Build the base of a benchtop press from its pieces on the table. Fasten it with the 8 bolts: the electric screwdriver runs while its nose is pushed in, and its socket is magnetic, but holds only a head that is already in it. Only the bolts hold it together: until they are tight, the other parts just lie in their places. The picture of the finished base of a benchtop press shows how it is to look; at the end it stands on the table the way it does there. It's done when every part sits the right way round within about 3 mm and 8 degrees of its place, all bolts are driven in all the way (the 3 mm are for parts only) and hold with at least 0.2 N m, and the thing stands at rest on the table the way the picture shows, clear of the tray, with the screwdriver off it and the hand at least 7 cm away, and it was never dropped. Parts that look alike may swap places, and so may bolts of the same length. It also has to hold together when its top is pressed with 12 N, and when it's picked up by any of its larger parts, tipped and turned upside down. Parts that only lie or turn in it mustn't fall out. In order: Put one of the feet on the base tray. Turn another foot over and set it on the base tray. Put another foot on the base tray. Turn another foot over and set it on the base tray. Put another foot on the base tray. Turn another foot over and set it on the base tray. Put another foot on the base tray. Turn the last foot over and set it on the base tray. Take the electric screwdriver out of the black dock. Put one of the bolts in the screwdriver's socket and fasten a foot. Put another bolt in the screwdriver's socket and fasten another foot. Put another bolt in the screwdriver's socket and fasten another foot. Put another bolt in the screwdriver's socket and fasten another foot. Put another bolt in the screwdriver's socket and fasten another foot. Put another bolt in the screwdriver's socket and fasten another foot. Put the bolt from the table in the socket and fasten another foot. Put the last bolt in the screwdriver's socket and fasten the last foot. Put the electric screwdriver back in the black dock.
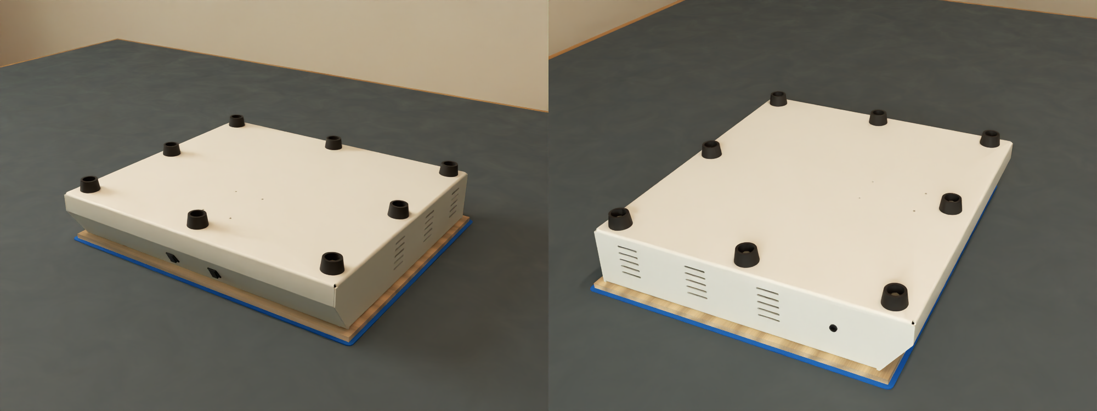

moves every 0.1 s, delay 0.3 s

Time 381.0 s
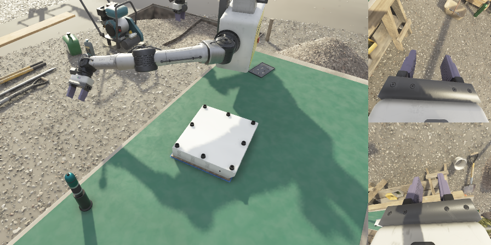C544 R492681683500600500564500577035e565628721 L371691478471556422406499535056e458644490

Re500500500 L510500446493503503500
L512499446493503503500e521503468
L514500448493504503500
L516498449493503504500e525506467
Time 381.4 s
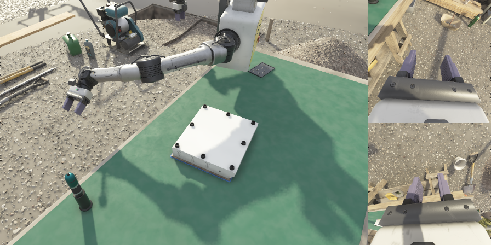C544 R492681684500600500564500577035e565627721 L374690455465545418408499539056e465646475

L519500449493503504500
L522500450493503504500
L524500451493503504500
L525499452493503504500
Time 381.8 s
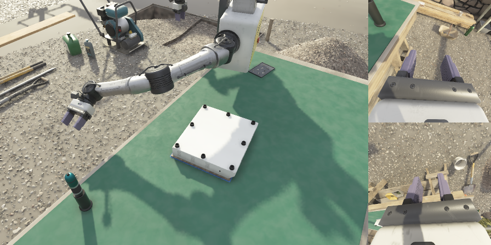C544 R492681683500600500564500577035e565628721 L381690432459534416410499544056e476649460

L526499452493503504500
L527499453493503504500
L528500453494503504500
L528500454494503504500
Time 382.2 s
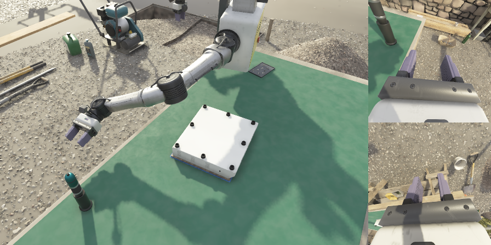C544 R492681683500600500564500577035e565627721 L392690410453523415412499548056e489651448

L527499455493503504500
L526499456493503504500e524507488
L524499459494502503500
L520499466496502502500
